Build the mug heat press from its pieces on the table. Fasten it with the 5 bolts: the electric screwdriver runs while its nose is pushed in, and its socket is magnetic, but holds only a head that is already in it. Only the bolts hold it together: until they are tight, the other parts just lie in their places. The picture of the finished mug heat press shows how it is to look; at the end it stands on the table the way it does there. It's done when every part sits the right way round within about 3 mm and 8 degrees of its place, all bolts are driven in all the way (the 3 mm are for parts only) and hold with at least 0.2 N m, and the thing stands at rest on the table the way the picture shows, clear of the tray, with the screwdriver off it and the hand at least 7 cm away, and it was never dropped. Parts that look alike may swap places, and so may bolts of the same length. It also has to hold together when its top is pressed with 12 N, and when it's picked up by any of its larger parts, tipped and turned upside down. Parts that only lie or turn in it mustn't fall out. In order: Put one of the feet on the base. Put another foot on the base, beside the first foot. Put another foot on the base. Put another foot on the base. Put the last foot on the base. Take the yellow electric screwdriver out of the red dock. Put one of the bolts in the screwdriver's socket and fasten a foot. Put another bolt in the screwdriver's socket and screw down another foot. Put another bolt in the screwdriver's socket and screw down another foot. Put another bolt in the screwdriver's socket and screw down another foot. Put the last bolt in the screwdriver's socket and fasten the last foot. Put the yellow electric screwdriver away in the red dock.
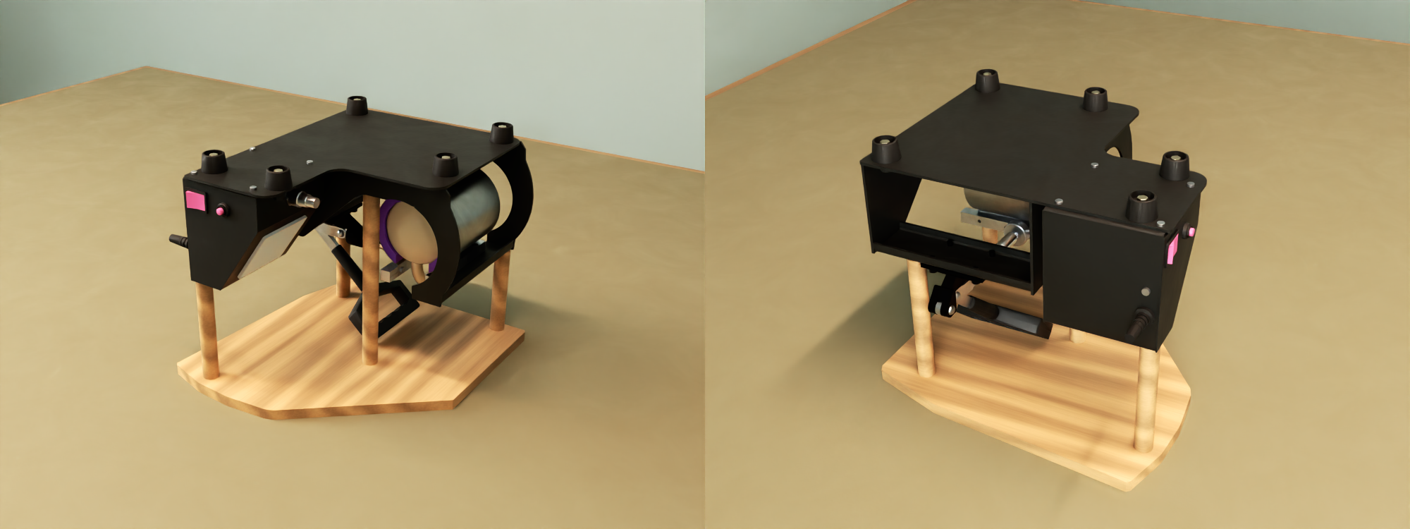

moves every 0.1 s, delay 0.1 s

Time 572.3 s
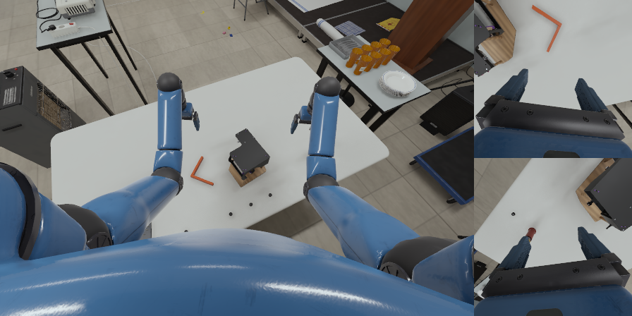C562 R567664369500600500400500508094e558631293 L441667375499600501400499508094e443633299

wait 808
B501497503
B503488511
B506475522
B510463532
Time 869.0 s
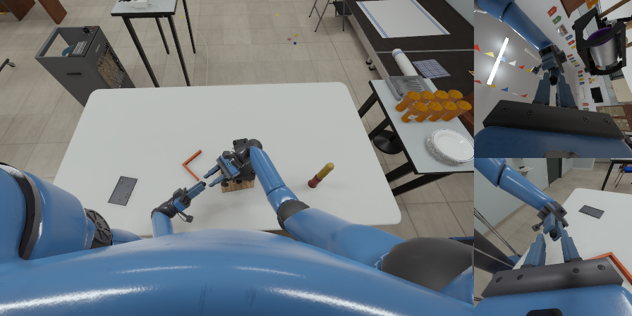C562 R465686319420537452445488582025e539640276 L462687317580464548487569572016e446648248

R494502497
R496501499
R497501499
hold
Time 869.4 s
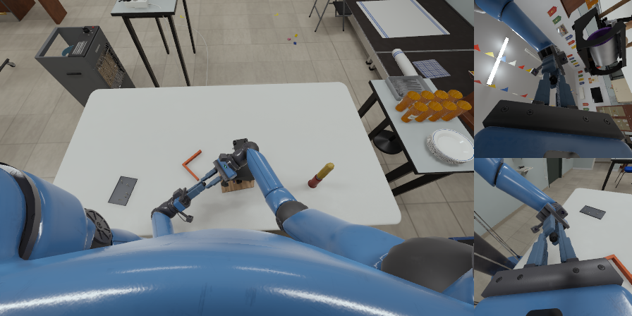C562 R462687318420537452445488582025e538639276 L462687317580464548487569572016e446648248

hold
R500500500500500500475
hold
hold
hold
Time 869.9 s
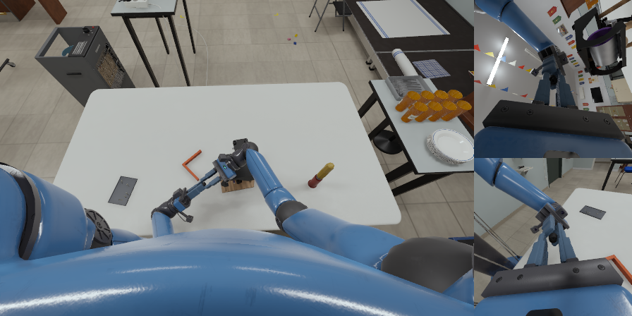C562 R462687318420537452445488582016e538639276 L462687317580464548487569572016e446648248

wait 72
L500499500500500500515
L500499500500500500514
hold
hold
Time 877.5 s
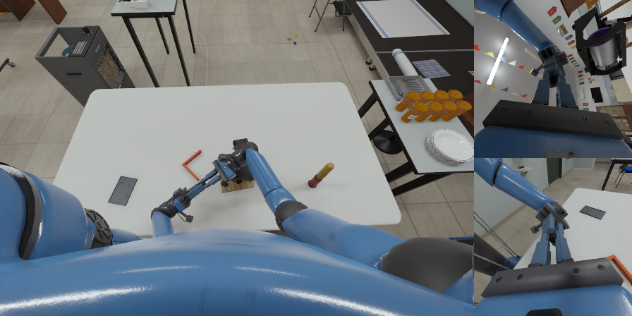C562 R462687318420537452445488582016e538639276 L461687317580464548487569572031e446648248

hold
R502499500 L499501499
R504498501501500499500 L496502498
R507498504504498495500 L494503496
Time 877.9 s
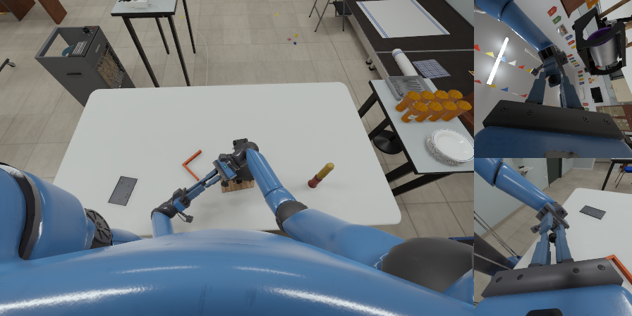C562 R463687318421537452445488582016e538640275 L461688317580464548488569572030e446648248

R510499506507496492500 L492504495
R513500508511495487500 L492503496
R515501509515493482500 L494503497
R517501509518492477500 L497502497
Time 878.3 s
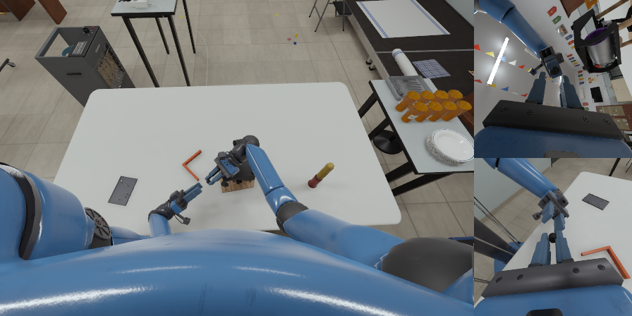C562 R468687321434559454436486575016e538640275 L458689315580464548487569572030e444648250

R518501510520492474500
R518501511521492473500
R519500511522493473500
R518499511522494475500
